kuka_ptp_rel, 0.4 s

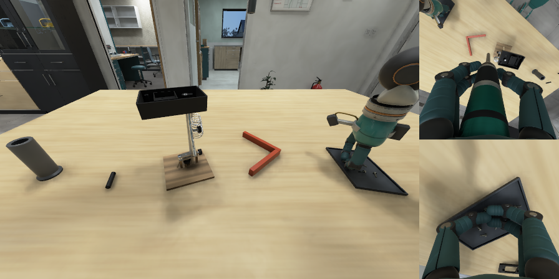R joints 67 70 -78 92 76 -67 81, 470 -377 2, 3 -12 -99, 77 -63 10, 0, tips 0 -5 128, 12 4 129, -12 3 129. L joints 130 27 -78 63 117 -102 7, 461 -56 425, 0 0 -100, -51 86 1, 23, tips 0 20 144, 12 -21 146, -12 -20 146. Torso joints 468. Base. Head 0 35. Camera 196 0 275, 82 0 -58, 0 -100 0

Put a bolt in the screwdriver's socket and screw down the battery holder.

R: PTP_REL {A1 -0.09, A2 -0.09, A3 0.00, A4 -0.16, A5 -0.04, A6 0.09, A7 -0.07}
R: SET_thumb({thumb_x 0.0, thumb_y -3.0, thumb_z 2.2})
R: SET_index({index_x 0.0, index_y 1.8, index_z 1.9})
R: SET_middle({middle_x 0.0, middle_y 2.2, middle_z 1.7})
L: PTP_REL {A1 0.00, A2 -0.07, A3 -0.02, A4 -0.14, A5 -0.02, A6 -0.03, A7 -0.08}
L: GRIP(8.3)
